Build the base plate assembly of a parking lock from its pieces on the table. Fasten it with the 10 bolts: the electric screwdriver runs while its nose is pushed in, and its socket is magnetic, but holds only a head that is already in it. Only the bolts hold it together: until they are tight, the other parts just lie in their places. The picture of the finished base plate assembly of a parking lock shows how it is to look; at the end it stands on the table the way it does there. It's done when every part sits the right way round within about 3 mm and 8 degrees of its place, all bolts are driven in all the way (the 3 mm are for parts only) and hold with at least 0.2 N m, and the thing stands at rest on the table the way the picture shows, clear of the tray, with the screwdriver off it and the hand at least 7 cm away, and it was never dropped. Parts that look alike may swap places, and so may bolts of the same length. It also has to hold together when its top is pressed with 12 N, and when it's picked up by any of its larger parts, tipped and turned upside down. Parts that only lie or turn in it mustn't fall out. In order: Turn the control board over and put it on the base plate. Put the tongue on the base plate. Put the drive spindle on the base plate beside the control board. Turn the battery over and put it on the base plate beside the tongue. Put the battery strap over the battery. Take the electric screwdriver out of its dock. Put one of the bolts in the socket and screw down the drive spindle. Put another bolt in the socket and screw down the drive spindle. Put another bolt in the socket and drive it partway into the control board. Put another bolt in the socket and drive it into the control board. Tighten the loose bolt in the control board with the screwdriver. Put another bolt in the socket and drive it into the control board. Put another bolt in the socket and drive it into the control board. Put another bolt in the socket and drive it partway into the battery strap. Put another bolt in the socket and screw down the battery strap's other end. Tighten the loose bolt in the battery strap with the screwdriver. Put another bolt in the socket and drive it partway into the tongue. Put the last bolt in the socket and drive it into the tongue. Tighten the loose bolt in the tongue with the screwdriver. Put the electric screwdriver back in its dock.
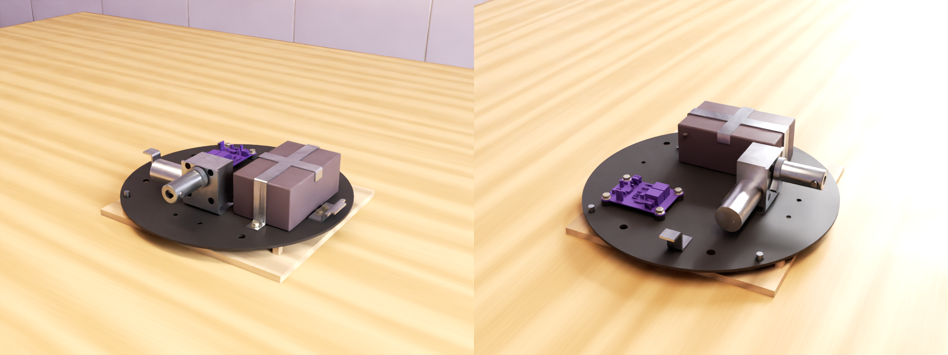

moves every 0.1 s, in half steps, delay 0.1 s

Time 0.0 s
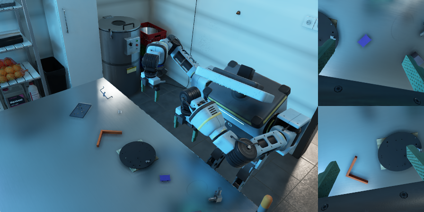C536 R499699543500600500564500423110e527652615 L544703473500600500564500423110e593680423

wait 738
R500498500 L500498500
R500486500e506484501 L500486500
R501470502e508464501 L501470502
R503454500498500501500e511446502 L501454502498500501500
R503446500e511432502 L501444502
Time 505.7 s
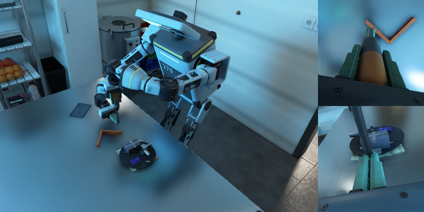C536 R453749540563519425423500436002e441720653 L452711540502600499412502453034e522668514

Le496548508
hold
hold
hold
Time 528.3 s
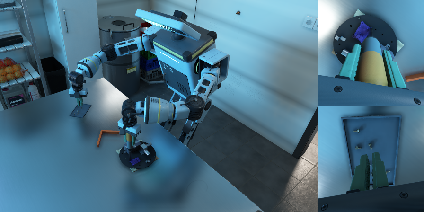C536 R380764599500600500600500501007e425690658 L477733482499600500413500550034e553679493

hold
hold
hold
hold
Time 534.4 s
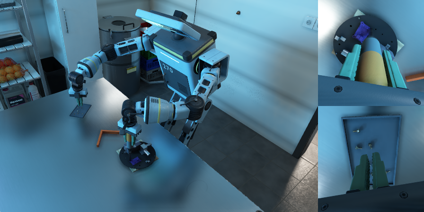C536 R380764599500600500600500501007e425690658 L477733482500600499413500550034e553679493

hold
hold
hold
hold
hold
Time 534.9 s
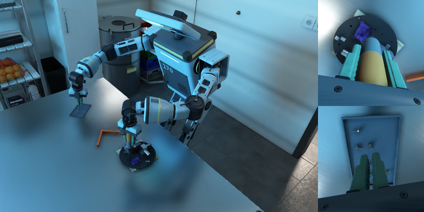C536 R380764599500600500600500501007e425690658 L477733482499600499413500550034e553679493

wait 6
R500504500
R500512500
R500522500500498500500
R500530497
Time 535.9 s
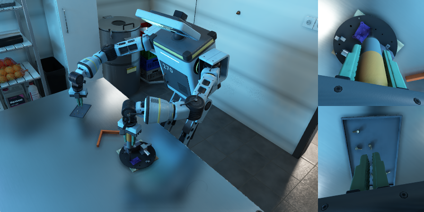C536 R380765599500600500600500501007e425691658 L477733482499600499413500550034e553679493

R502532496
R503528498
R500520500
R500510500
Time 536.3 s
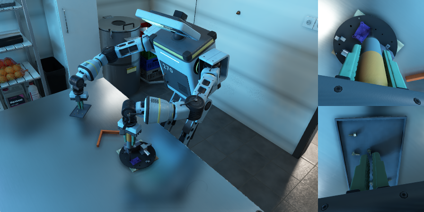C536 R380772599500600500600500502007e426694656 L477733482500600500413500550034e553679493

R500506500
hold
hold
R500506500500498500497
hold
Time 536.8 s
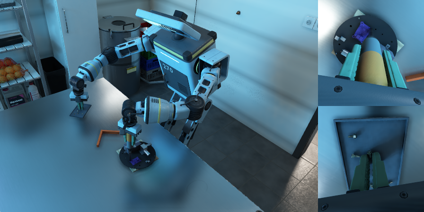C536 R380773599500600500600500502007e426695656 L477733482499600499413500550034e553679493

R499506498500500500500
hold
R499506498500500500497
hold
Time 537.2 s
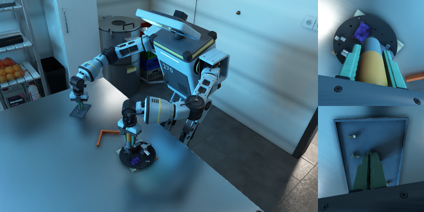C536 R380773599500600500600500503002e426695656 L477733482499600499413500550034e553679493

hold
R500506500500500500504
hold
hold
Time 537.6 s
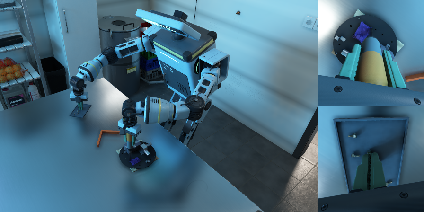C536 R380773599500600500600500503002e426695656 L477733482499600499413500550034e553679493

hold
hold
hold
hold
hold
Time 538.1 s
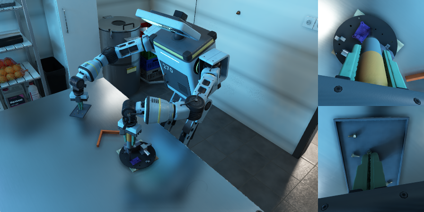C536 R380773599500600500600500503002e426695656 L477733482499600500413500550034e553679493

hold
hold
hold
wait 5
R500504500
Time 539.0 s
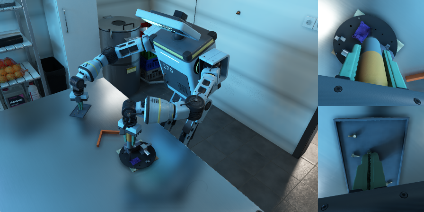C536 R380773599500600500600500503002e426695656 L477733482499600499413500550034e553679493

R500496500 L500502500
R502484499499502498500 L500496500
R505460494498506497500 L500488500
R515446486495514494500 L502474499
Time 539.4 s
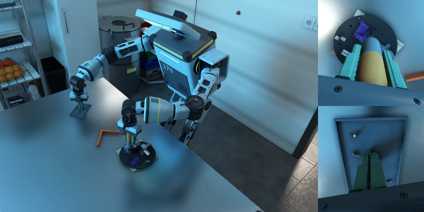C536 R380771599500600500600500502002e426694657 L477732482500600499413500550034e553679493

R535452473488530487500 L502454499
R554470462483548478500 L501442502
R565484451482562469500e500506513 L500428503
R572492443481566464500 L498418504500496500500
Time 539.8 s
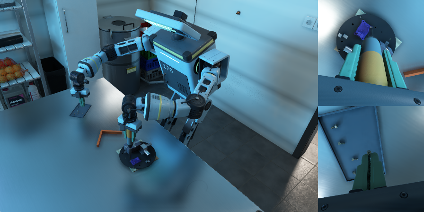C536 R385762594507600493599492486002e425692661 L477726482499600499413500550034e554676492

R575492441483568460500 L494428515500480500500
R575490441486568455500 L487442530500458500500e485470506
R577490442490564450500 L481468547502434499500
R578490444493562448500 L473486558502416499500
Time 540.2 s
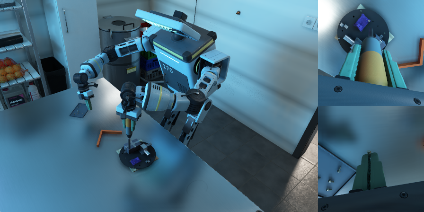C536 R403759580527591469569460440002e426696663 L475709486499600499406500535034e551669493

R577488442496560445500 L469498566502406499500
R575486441497556442500e513526500 L469498568500404500500e468500517
R575486441500552440500 L470498570500404500500
R575486443503550435500 L471498567500404500500
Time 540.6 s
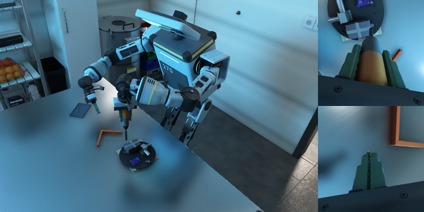C536 R419757567543575450515439422002e428702663 L469707499500600500405500469034e545669496

R572486443507546432500 L471500567502404499500
R571486441508542431500 L471498567500404500500e464500525
R569486443509536428500 L471498567500404500500
R569486445510532427500 L471496567500404500500e465484527
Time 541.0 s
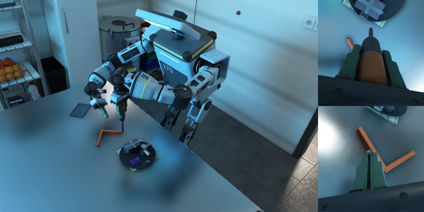C536 R435753554555552435459450424002e433710660 L463707514501600500449500414034e537669501

R567486447511526429500 L471496567502404499500e465478527
R561488451511520434500 L471492567500404500500
R545490463510514450500e524524479 L472496566500406500500
R529490478507510470500 L475494559501416502500
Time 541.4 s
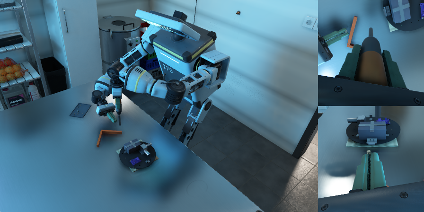C536 R449751543563526427427488433002e439719654 L457707529501600500518500402034e529667508

R514498492502504486500 L482498546500438500500
L490500530500460500500
L495498514500480500500
hold
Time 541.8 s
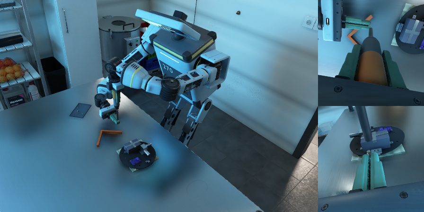C536 R453749540563518424423500436002e442721653 L453707539501600500562500422034e523667513

hold
hold
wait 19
L498502504497500500500
L498506507496500498500
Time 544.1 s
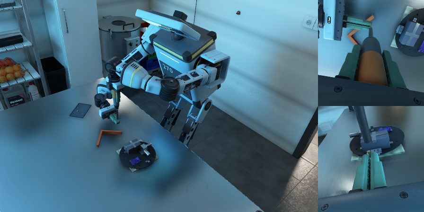C536 R453749540563519425423500436002e442721653 L452707539501600501564500423034e523667513

L497510510496500498500
L497512510495498496500
R500498500 L500510507
L501504502
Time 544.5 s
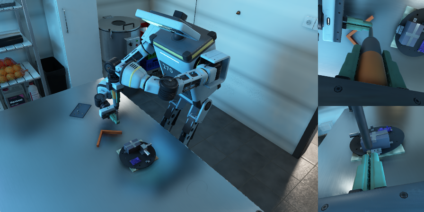C536 R453749540563519425423500436002e442721653 L452709541503600497564496424034e521668516

L502502499
hold
hold
hold
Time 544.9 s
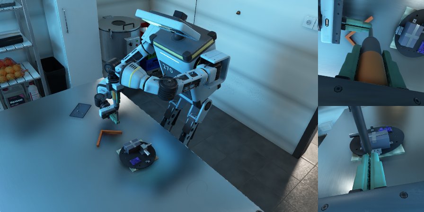C536 R453749540563519425423500436002e441721653 L452710541503600497565495424034e521668516

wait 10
L498500501500506500500
L498502501502520499500
L500502500502536499500
L502500499502552499500
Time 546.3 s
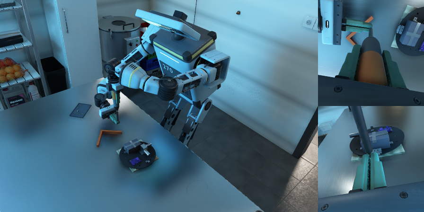C536 R453749540563519425423500436002e442721653 L452710541504600497559496420034e521668516

L502500499502562499500
L500500500502564499500
R500498500500500500500 L500500500502564499500
L500498500503564498500
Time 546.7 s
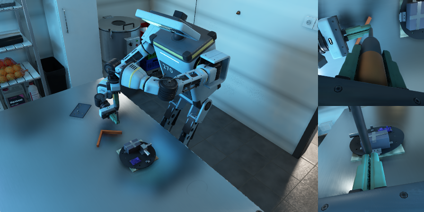C536 R453749540563519424423500436002e441721653 L452711541503600497520496402034e521669516

L500498500503564498500
L500498500503564498500
L500500500502564499500
L500500500502564499500
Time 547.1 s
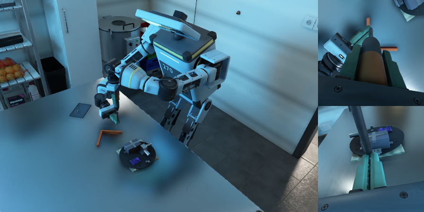C536 R453749540563519425423500436002e441721653 L452711541504600497472498404034e521669516

L500500500503566498500
L500500500503566498500
L500500503502562499500
L500500503502554499500
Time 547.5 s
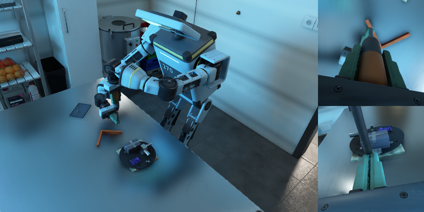C536 R453749540563519425423500436002e441721653 L452711541504600497434500425034e521669516

L500500500502540499500
L500500500502520499500
L500500500502506499500
hold
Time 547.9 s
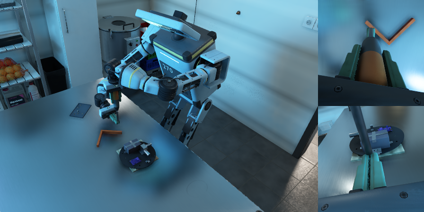C536 R453749540563519425423500436002e441721653 L452711541503600497412501452034e521669516

hold
Le494542509
hold
hold
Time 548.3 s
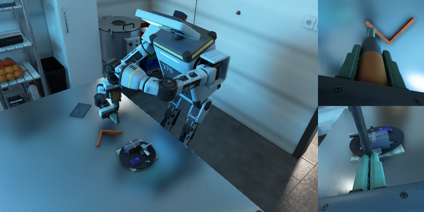C536 R453749540563519425423500436002e441721653 L452711541504600496412502453034e520672517

R500498500
hold
hold
hold
R500500500500500500514
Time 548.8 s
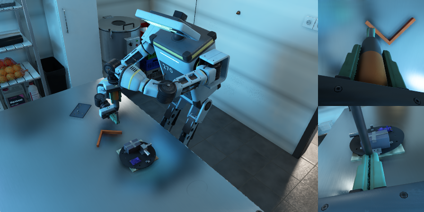C536 R453749540563519425423500436002e441721653 L452711541504600497412502453034e520674517

hold
hold
hold
hold
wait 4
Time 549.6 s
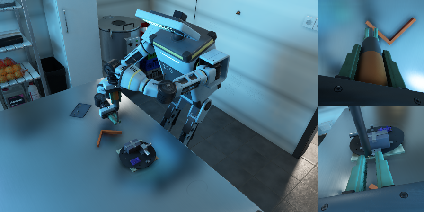C536 R453749540563519425423500436016e441721653 L452711541504600497412502453034e520674517

hold
hold
hold
hold
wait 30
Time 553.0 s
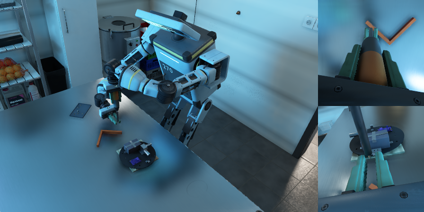C536 R453749540563519425423500436016e441721653 L452711541504600497412502453034e520674517

hold
hold
hold
hold
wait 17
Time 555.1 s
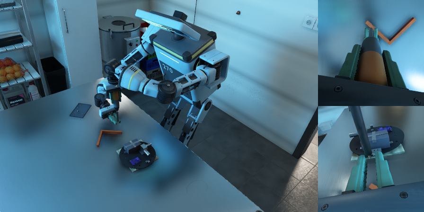C536 R453749540563519425423500436016e441721653 L452711541504600497412502453034e520674517

hold
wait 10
R498498504 L500494500
R493496510 L500488500e500486500
R483496520500500503500 L504480495500504500500e505474494
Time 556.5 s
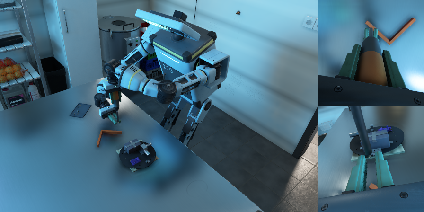C536 R453749540563519425423500436016e441721653 L452711541504600497412502453034e520674517

R473494530496498508500 L510474483500510500500e514468482
R463498538491494522493 L522480466500522500500e528468467
R456504541487488542500 L537490447503536500500e545470451
R450508540482482559500 L549500433503546500500
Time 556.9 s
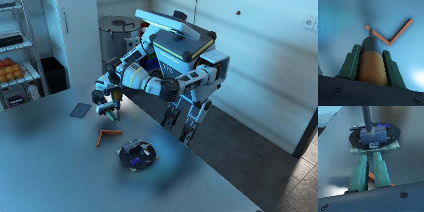C536 R446749547562524425426488434007e439719658 L455707536503600497407502464034e523668513

R450514540478476567500 L555508423503550500500
R449516539476472571500 L554510422503550500500e564506449
R446514538476468571500 L551504421502550499500
R448514537477464570500 L552504423502552499500
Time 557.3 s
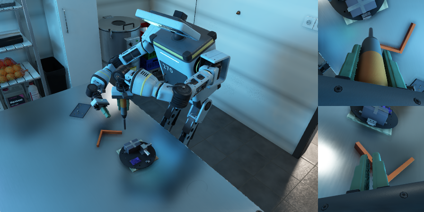C536 R435751556558543431457445429007e435714662 L466709519502600498400502501034e537668501

R447516540480460570500e482470509 L555508423503552500500
R446514538481458567500 L556508425501552502500
R446514538484454565500 L555508426500552500500
R449516539485450564500 L552510426500552500500
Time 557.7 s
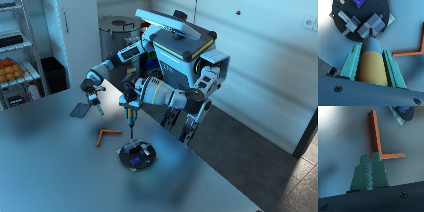C536 R425754563552560439505426433007e432708664 L477710504501600499406501534034e551669493

R447512540486448561500 L549508425501552502500e557498479
R447514543489444558500 L545512431501548502500
R446514541491442554500 L536518445500540500500
R447514540494438552500 L524530462500528500500
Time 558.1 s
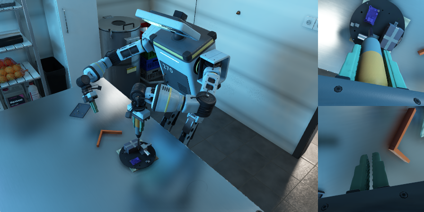C536 R412758573541578452567439458007e429704665 L488714487500600499428500570034e564670488

R449514541496436551500e489474496 L513540480500514500500
R450512543496434548500 L505538494
R448512544499432546500 L503528500
R447512543503430543500 L501514502500500500500
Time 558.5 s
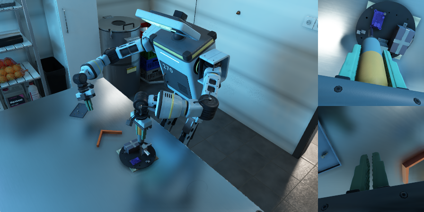C536 R400761583529590467595469500007e427699664 L491722483500600500435500576034e568673488

R445510539505428539500
R445508539507428535500 L500500500
R445510539510426533500
R445510539513426530500e494480482
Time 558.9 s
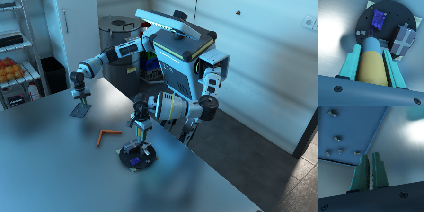C536 R388763592516597483586495550007e426696662 L491724483500600500435500576034e568674488

R447508540515428526500
R454506535514438522500
R468504524511456514500
R482504513506474508500
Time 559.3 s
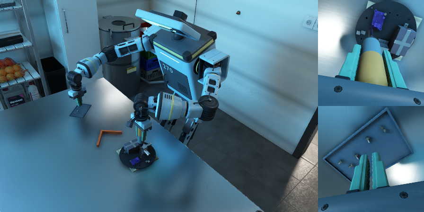C536 R378765599503600498552501585007e425693658 L491723483500600500435500576034e568674488

R492500506504488505500
R498500501
hold
hold
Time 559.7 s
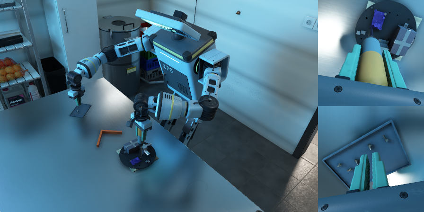C536 R376765601500600500545500589007e425693658 L491723483500600500435500576034e568674488

hold
hold
hold
hold
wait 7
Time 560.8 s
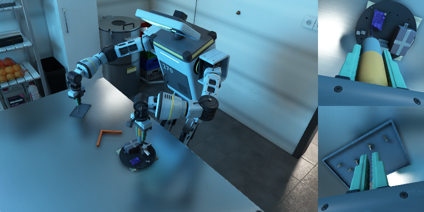C536 R376765601500600500545500589007e425693658 L491723483500600500435500576034e568674488

hold
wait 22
L500500500
L500508503
L500516503
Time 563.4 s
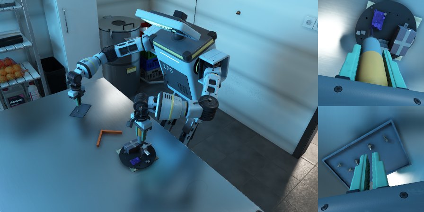C536 R376765601500600500545500589007e425693658 L491724483500600500435500576034e568675488

L498522504
L498524501
L498518501
L500510500
